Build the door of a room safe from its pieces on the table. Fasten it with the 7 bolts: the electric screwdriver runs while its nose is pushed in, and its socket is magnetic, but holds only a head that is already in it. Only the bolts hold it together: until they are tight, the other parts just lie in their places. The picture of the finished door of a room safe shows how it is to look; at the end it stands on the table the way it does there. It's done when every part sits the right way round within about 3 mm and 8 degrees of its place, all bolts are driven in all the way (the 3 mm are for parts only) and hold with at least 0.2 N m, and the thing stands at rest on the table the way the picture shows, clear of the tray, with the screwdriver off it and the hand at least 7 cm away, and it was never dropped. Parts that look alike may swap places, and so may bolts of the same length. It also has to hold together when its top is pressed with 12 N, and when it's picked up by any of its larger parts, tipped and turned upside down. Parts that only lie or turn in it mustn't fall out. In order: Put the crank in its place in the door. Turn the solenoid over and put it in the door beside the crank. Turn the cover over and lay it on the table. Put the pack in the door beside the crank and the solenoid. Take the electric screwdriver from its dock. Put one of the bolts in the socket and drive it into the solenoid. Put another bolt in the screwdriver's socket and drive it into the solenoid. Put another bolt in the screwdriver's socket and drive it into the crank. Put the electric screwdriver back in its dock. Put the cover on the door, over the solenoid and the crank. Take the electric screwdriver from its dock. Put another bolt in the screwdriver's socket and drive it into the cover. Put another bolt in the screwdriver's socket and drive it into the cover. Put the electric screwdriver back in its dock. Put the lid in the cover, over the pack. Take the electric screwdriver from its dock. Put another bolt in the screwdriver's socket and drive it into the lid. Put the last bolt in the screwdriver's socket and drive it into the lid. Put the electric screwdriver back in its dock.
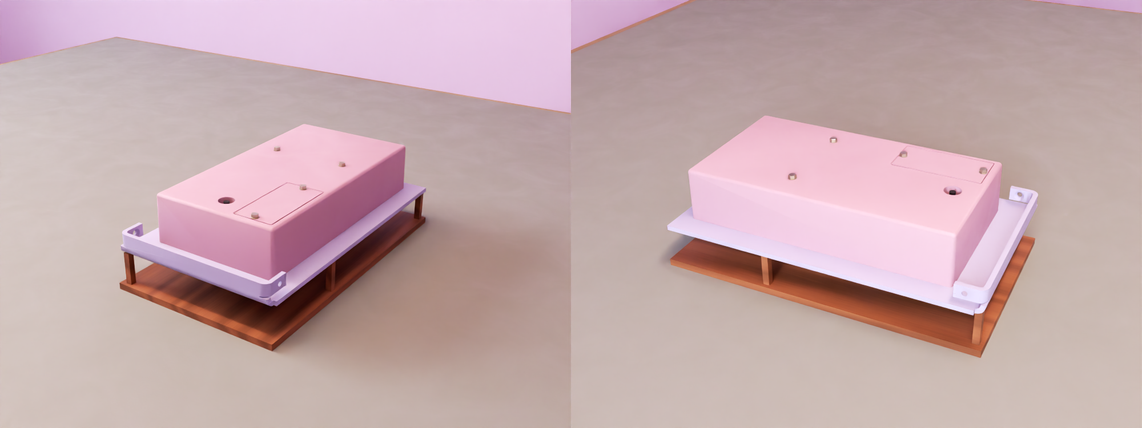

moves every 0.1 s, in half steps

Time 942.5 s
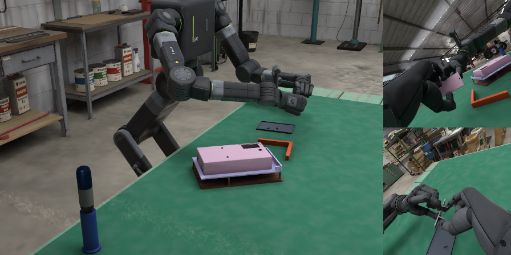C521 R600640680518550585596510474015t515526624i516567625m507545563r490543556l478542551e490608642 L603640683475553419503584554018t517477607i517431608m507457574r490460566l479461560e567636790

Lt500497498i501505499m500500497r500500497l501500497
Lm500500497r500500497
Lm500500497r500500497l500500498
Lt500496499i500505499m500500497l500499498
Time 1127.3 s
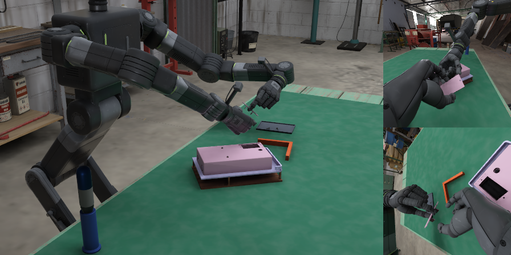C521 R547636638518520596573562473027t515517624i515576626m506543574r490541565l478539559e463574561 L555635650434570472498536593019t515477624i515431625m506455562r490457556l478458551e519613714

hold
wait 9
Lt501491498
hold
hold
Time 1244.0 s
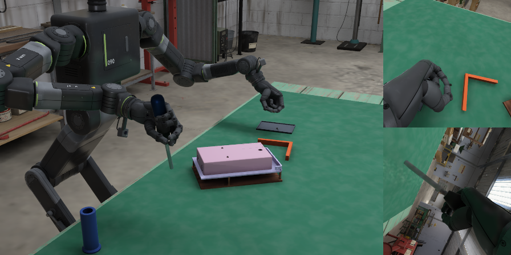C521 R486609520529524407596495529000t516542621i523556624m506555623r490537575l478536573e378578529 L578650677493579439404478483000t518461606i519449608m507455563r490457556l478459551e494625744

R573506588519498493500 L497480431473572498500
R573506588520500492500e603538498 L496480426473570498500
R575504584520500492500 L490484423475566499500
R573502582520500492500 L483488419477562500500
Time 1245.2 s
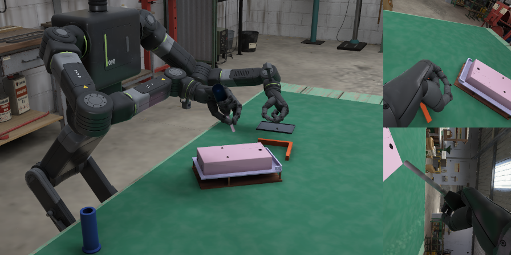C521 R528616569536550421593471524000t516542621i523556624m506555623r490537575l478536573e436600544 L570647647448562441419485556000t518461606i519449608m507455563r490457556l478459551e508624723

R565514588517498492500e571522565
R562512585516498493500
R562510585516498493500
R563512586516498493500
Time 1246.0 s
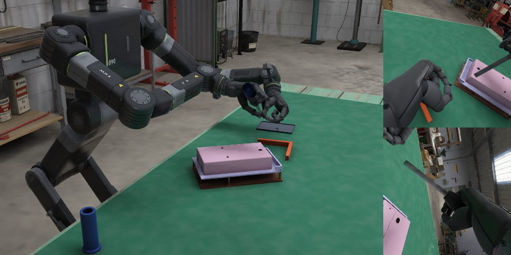C521 R556624605541561432590459517000t516542621i523556624m506555623r490537575l478535573e460606573 L570647647448562441419485556000t518461606i519449608m507455563r490457556l478459551e507624723

R530524546506498497500e529488544
R518520530
R508514514e512490516
hold
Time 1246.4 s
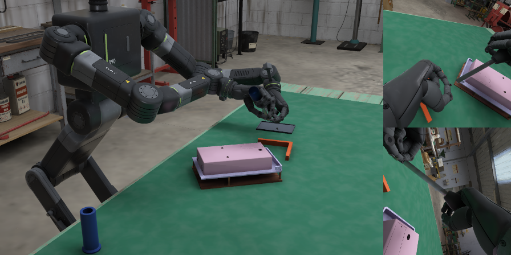C521 R561628612542562433589458517000t516542621i523556624m506555623r490537575l478535573e463605580 L570647647448562441419485556000t518461606i519449608m507455563r490457556l478459551e507624723

R497498500
hold
hold
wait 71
L496494498
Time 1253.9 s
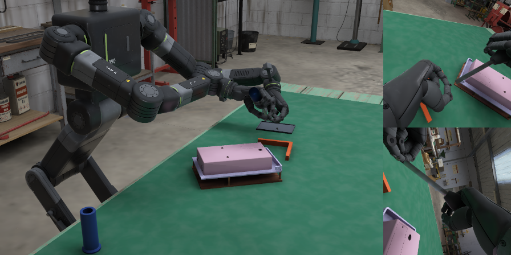C521 R561629613542562434589458517000t516542621i523556624m506555623r490537575l478535573e464604580 L570647647448562441419485556000t518461606i519449608m507455563r490457556l478459551e507624723

L496488498
L496488498
hold
L497496500
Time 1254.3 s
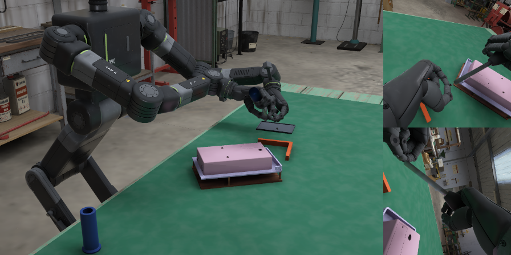C521 R561629613542562434589458517000t516542621i523556624m506555623r490537575l478535573e464604580 L570646647448562441419485556000t518461606i519449608m507455563r490457556l478459551e508624723

hold
hold
hold
hold
hold
hold
hold
Lt502486491
hold
hold
hold
hold
hold
hold
hold
hold
hold
hold
hold
hold
hold
hold
hold
hold
hold
hold
hold
hold
hold
hold
hold
hold
hold
hold
hold
hold
hold
hold
L499496499
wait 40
L496496498
L494492497
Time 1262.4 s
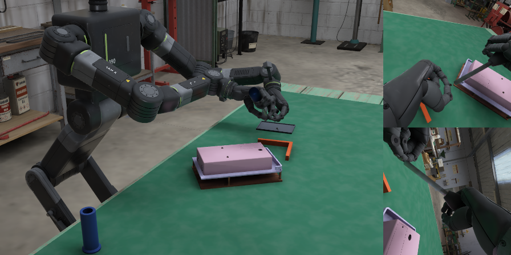C521 R561629613542562434589458517000t516542621i523556624m506555623r490537575l478535573e464604580 L570646647448562441419485556000t518461606i519449608m507455563r490457556l478459551e508624723

L492490494
L492488494
L490490493t502487492
L493490493
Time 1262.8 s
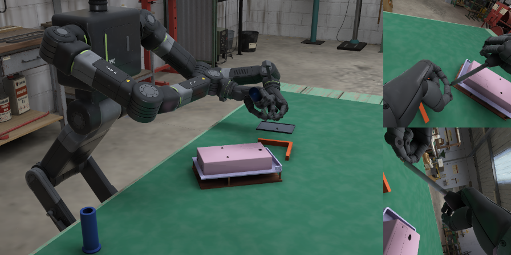C521 R561629613542562434589458517000t516542621i523556624m506555623r490537575l478535573e464604580 L569644646448562441419485556000t518461606i519449608m507455563r490457556l478459551e507624723

hold
Rt500501500i500497500m500499500 L496494496
hold
hold
Ri499497499
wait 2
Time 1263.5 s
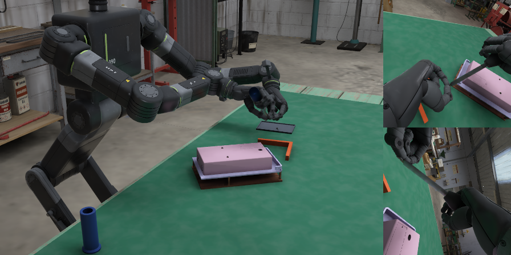C521 R561629612542562434589458517000t516543622i523555624m506554623r490537575l477535573e463604580 L569644646448562441419485556000t518461606i519449608m507455563r490457556l478459551e507624723

hold
L497494497
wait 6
L499496496
hold
hold
hold
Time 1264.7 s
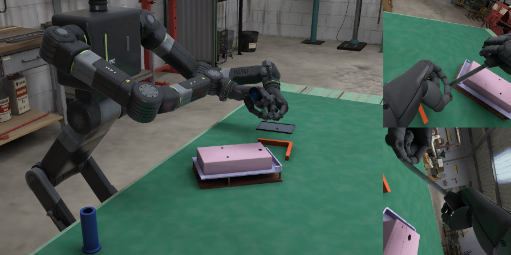C521 R561629612542562434589457517000t516543622i523555624m506554623r490537575l477535573e464604580 L569644645448562441419485556000t518461606i519449608m507455563r490457556l478459551e508624723

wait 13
L497494497
hold
hold
L497494497
hold
hold
L497494497
hold
hold
L496492496
L494490494
R497498503 L493488493
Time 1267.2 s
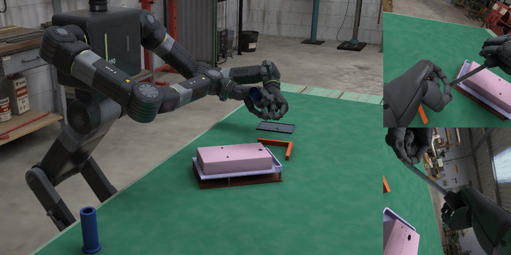C521 R561628612542562434589457517000t516543622i523555624m506554623r490537575l477535573e463604580 L569644645448562441419485556000t517461606i519449608m507455563r490457556l478459551e508624723

L492490491t503486492
L492490491
L492490491
hold
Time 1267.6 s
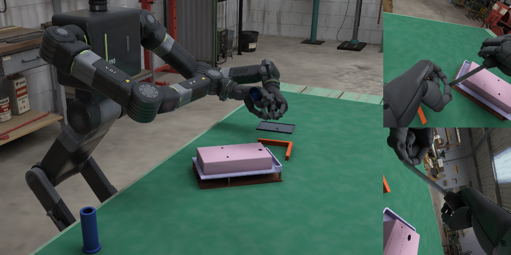C521 R561628612543562434589457517000t516543622i523555624m506554623r490537575l477535573e463604580 L568643645448562441418484556000t517460606i519449608m507455563r490457556l478459551e508624723

hold
Rl502504487
hold
hold
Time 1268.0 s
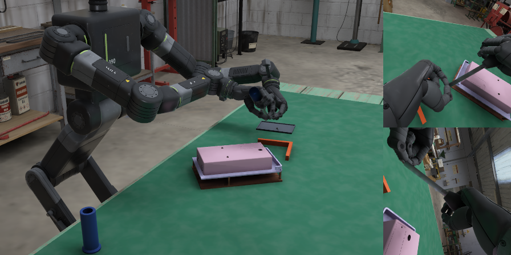C521 R561628612543562434589457517000t516543622i523555624m506554623r490537575l477536573e463604579 L568643645448562442419484556000t518461606i519449608m507455563r490457556l478459551e508624723

Lt503486491
L496494496
L497496497t503488493i503511492
L497498500t501495497i501505497
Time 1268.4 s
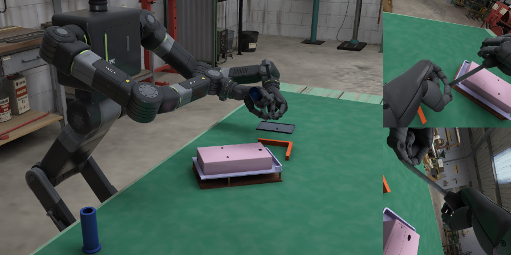C521 R561628612543562434589457517000t516543622i523555624m506554623r490537575l477536573e463604579 L568643645448562442419484556000t518461606i519449608m507455563r490457556l478459551e508624723

L499498501t500501500i500499500
hold
Lt500502500i500498500
Lt500503500i500497500
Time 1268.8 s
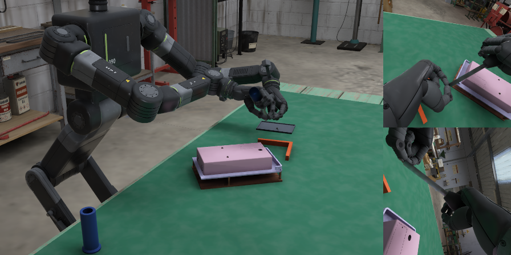C521 R561629612542562434589457517000t516543622i523555624m506554623r490537575l477536573e464604580 L568644645448562441419485556000t517462606i519448608m507455563r490457556l478459551e507624723

Lt500505500i499494500m500500501r500500501
Li499491500m500501505r500502503l500501504
Lt500502500m500502507r500502506l500501503
Li500497500m500502508r500501504l501503504
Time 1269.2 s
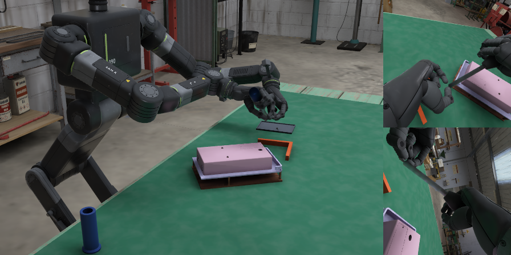C521 R561629613542562434589458517000t516543622i523555624m506554623r490537575l477536573e464604580 L568643645448562441419485556003t517466606i518441608m507456566r490459558l478459553e508624723

Li500501500m500500506l501501504
Lm500500504r500500502l501501504
hold
Lr500500502l500500502
